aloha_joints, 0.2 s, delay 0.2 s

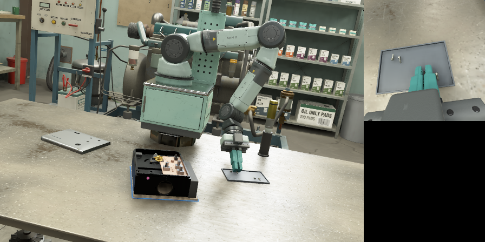R joints -87 69 -14 133 38 -53 32, 243 286 21, 70 26 -67, 35 -94 0, 6. Camera 1536 284 501, -95 -16 -26, -20 97 14
[-1.519, 1.207, -0.246, 2.327, 0.655, -0.919, 0.566, 0.06]

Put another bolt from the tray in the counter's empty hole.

[-1.519, 1.178, -0.252, 2.348, 0.650, -0.914, 0.559, 0.00]
